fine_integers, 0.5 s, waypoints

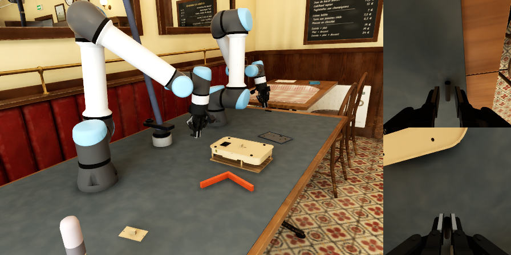R 226 8 857, -19 3 -98, -24 -97 1, 9. L 218 805 809, 24 -4 -97, 16 99 0, 24. Camera 913 -887 1257, -59 74 -32, 79 61 -6
22640,753,85726,-30955,3832,2974,918,21817,80550,80852,2373,28905,-283,2393

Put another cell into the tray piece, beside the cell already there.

28673,542,90153,-28253,13054,1413,23,21819,80546,80860,2375,28910,-279,2393
